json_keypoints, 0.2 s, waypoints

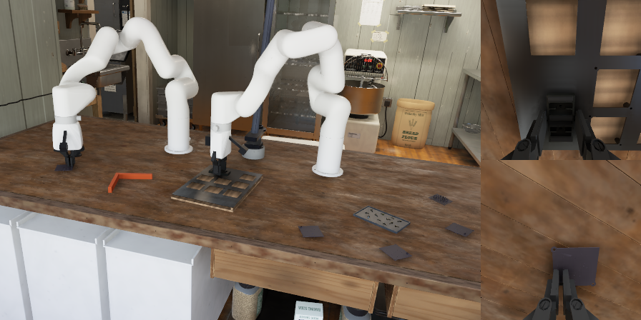R 419 -621 32, 0 0 -100, 47 -88 0, 5. L 285 -62 41, 0 0 -100, 100 -8 0, 41. Camera 1652 373 604, -91 -24 -35, -27 96 5
{"right": {"points": [419.1, -620.7, 152.1, 413.1, -610.1, 32.1, 424.9, -632.3, 32.2]}, "left": {"points": [285.3, -62.9, 161.5, 315.5, -65.0, 41.4, 254.6, -59.8, 41.5]}}

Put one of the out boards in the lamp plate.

{"right": {"points": [418.9, -619.7, 155.1, 414.1, -611.2, 35.1, 423.5, -629.0, 35.1]}, "left": {"points": [284.8, -61.9, 165.5, 315.2, -64.0, 45.5, 254.3, -58.8, 45.5]}}
